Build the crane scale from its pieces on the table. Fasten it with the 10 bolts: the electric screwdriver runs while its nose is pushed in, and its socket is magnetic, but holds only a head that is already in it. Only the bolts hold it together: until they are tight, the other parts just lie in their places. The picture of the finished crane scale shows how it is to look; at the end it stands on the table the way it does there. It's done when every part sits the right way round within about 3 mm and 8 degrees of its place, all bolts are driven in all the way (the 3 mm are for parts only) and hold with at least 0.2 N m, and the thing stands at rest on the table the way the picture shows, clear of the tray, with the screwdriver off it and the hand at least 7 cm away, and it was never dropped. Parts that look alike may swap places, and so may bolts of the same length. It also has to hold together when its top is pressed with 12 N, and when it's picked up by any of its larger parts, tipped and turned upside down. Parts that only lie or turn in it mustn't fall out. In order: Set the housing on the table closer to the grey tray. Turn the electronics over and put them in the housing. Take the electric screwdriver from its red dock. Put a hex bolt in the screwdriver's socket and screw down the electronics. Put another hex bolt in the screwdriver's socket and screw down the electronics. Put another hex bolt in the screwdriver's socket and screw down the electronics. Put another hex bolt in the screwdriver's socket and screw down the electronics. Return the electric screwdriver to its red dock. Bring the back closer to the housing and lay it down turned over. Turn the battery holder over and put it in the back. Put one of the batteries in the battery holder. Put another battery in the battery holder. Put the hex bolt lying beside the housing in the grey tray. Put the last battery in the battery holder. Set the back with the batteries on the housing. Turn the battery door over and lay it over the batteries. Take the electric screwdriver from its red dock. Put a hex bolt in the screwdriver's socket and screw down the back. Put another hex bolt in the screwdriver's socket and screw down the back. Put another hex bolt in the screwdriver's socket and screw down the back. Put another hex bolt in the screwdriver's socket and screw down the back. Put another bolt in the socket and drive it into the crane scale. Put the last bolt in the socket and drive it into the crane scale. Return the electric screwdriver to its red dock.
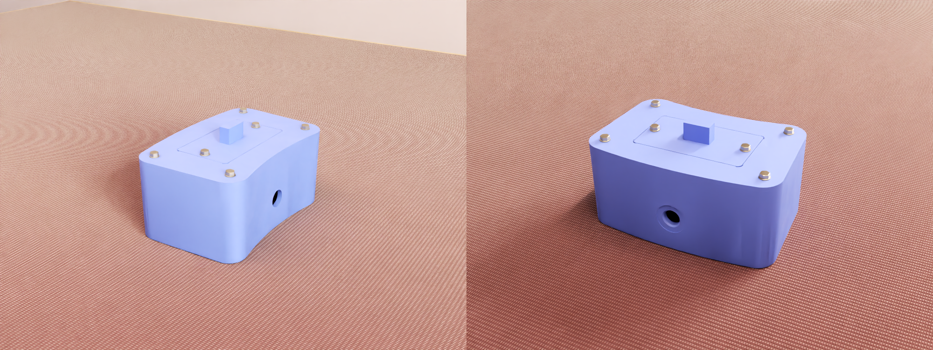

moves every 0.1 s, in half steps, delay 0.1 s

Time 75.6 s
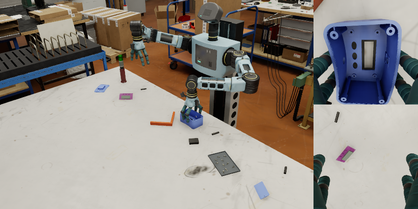C531 R458662663503600500561499420112t519434631i519566631m481566631r481434631e477642730 L535723585501600499579500561075t519545631i519454631m481454631r481545631e611669576

L502498502
hold
hold
hold
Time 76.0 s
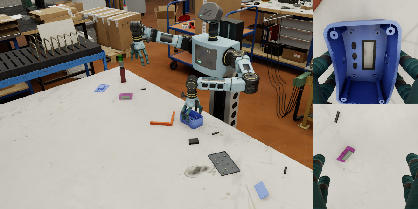C531 R458662663503600500561499420112t519434631i519566631m481566631r481434631e477642730 L535723585501600499579500561075t519545631i519454631m481454631r481545631e611669576

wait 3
Lt500487500i500522499m500522499r500478499
Lt500496500i500507500m500507500r500493500
Lt500501500i500499500m500499500r500501500
Lt500503500i500497500m500497500r500503500
Lt500505500i500495500m500495500r500505500
Lt500515500i500486500m500486500r500515500
Lt500512500i500488500m500488500r500513500
